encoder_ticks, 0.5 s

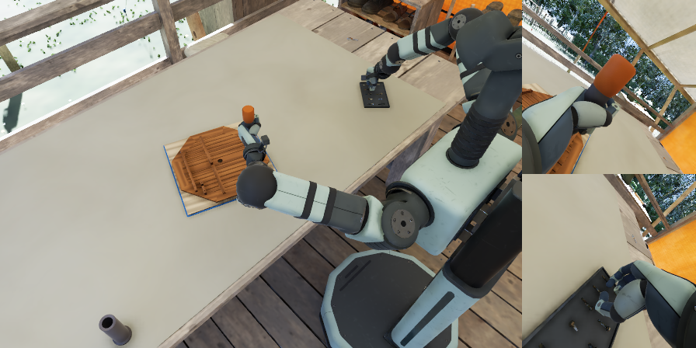R joints 130 33 10 95 32 9 0, 557 -409 17, 0 0 -100, 80 -60 0, 4, tips 15 28 91, 15 52 92, 6 37 62, -8 34 55. L joints 124 39 8 110 -61 21 8, 576 148 204, 32 -95 3, -95 -32 -1, 0, tips 30 -55 85, 17 -31 58, 5 -30 58, -8 -27 53. Torso joints 601. Base. Camera -72 676 994, 48 -39 -79, -66 -75 -4
3524,2428,2162,3134,2415,2153,2045,4,15,28,91,15,52,92,6,37,62,-8,34,55,3454,2492,2140,3294,1357,2290,2143,0,30,-55,85,17,-31,58,5,-30,58,-8,-27,53,601,0,0,2048

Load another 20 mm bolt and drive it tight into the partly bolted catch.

3507,2419,2169,3127,2414,2157,2054,4,15,28,91,15,52,92,6,37,62,-8,34,55,3458,2491,2139,3296,1360,2290,2144,1,28,-58,83,19,-39,47,5,-39,46,-8,-38,45,601,0,0,2048
